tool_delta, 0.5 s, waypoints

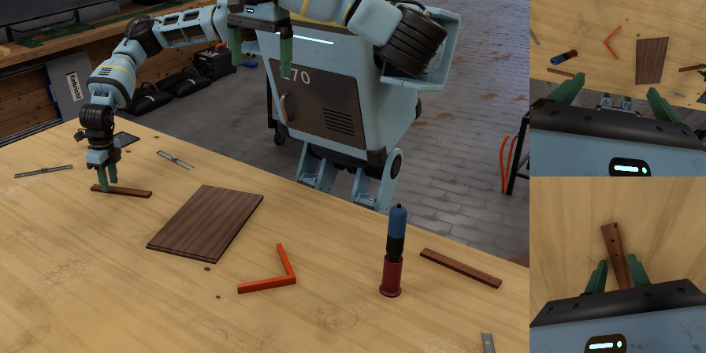R -472 809 1395, 0 100 0, 27 0 96, 38. L -19 349 1042, 0 100 0, -78 0 63, 110. Base. Camera 836, -2 50 87, 100 3 0

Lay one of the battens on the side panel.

R497501517 L500500500 B500500500
